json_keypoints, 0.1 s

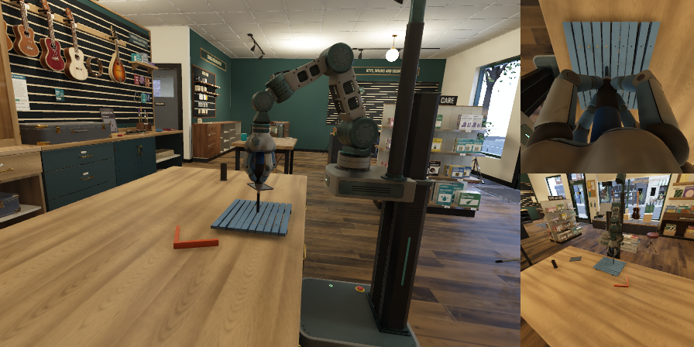R 431 279 179, 1 1 -100, 69 -73 0, 25, tips 0 -23 156, 22 0 156, 0 21 155, -22 0 156. Base. Camera 289 1224 398, 14 -97 -21, -99 -15 4
{"arm": {"points": [429.8, 278.0, 299.0, 415.4, 295.0, 178.9, 446.3, 262.4, 179.0], "thumb": [0.0, -22.9, 155.6], "index": [21.6, 0.0, 155.6], "middle": [0.0, 20.9, 155.4], "ring": [-22.3, 0.0, 155.8]}, "base": [0.0, 0.0, 0.000]}

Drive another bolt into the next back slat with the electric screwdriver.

{"arm": {"points": [427.6, 231.5, 301.9, 418.1, 242.7, 181.9, 438.6, 221.0, 181.9], "thumb": [1.0, -9.0, 149.4], "index": [-6.5, -1.0, 137.6], "middle": [4.0, -4.1, 140.5], "ring": [4.2, -1.0, 139.8]}}
